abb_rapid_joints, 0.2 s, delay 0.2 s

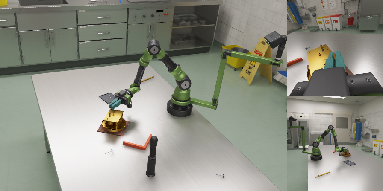R joints 59 37 -10 131 -26 -89 39, 315 -346 106, 93 -30 -21, -30 -95 2, 8. Camera 1715 333 1079, -82 -28 -50, -36 93 7
MoveAbsJ [59.0,37.3,-10.0,130.6,-25.8,-89.1,39.2], vmax, fine, tool0;
g_MoveTo 8.3;

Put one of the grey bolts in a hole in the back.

MoveAbsJ [59.0,37.6,-10.0,130.5,-25.6,-89.3,39.1], vmax, fine, tool0;
g_MoveTo 5.8;
